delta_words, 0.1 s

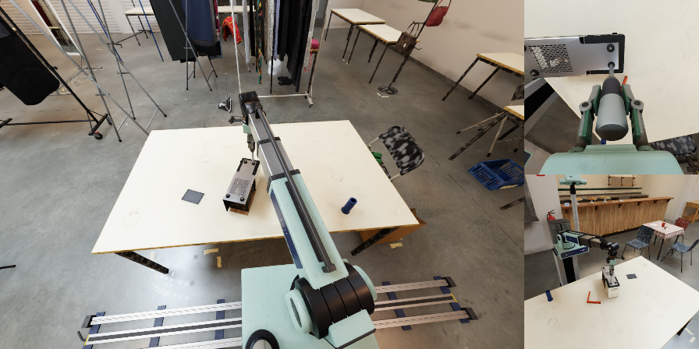R -53 600 688, 1 100 1, 25 -1 97, 34. Base. Camera 1678, 0 78 63, 100 0 0

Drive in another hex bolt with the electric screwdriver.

R down 3 tipaway 0 close 34
